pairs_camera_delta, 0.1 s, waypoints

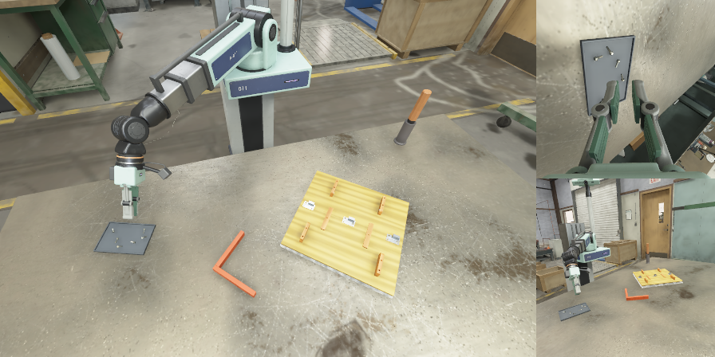R -384 94 677, -11 97 20, 9 21 -97, 15. Base. Camera 670, -1 -64 -77

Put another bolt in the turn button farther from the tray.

position x=+3 y=+4 z=+4 rotation rx=-9.9 ry=+28.0 rz=+1.7 | base forward=+0 left=+0 turn_left=+0.0
